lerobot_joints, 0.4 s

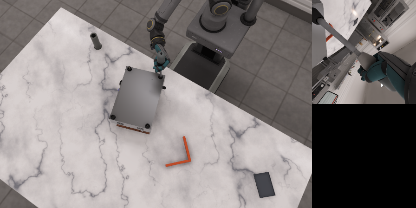R joints 54 22 27 116 97 68 137, 550 -54 1070, 99 9 -8, -8 100 6, 0, tips 11 39 100, 18 37 102, 3 25 94. Torso joints 538. Base. Camera 965 206 2072, -27 -17 -95, -54 84 0
{"j1.pos": 53.9, "j2.pos": 22.0, "j3.pos": 27.2, "j4.pos": 116.4, "j5.pos": 96.7, "j6.pos": 68.1, "j7.pos": 136.5, "grip.pos": 0, "thumb_x.pos": 11.5, "thumb_y.pos": 38.5, "thumb_z.pos": 99.9, "index_x.pos": 18.4, "index_y.pos": 37.2, "index_z.pos": 101.9, "middle_x.pos": 2.8, "middle_y.pos": 25.3, "middle_z.pos": 94.4, "t1.pos": 537.6, "forward.pos": 0.0, "left.pos": 0.0, "turn_left.pos": 0.0}

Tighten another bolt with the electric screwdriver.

{"j1.pos": 53.9, "j2.pos": 19.7, "j3.pos": 27.8, "j4.pos": 119.8, "j5.pos": 102.6, "j6.pos": 65.3, "j7.pos": 133.6, "grip.pos": 0, "thumb_x.pos": 15.5, "thumb_y.pos": 50.3, "thumb_z.pos": 95.9, "index_x.pos": 13.5, "index_y.pos": 21.2, "index_z.pos": 91.8, "middle_x.pos": 2.2, "middle_y.pos": 22.0, "middle_z.pos": 91.8, "t1.pos": 537.5, "forward.pos": 0.0, "left.pos": 0.0, "turn_left.pos": 0.0}
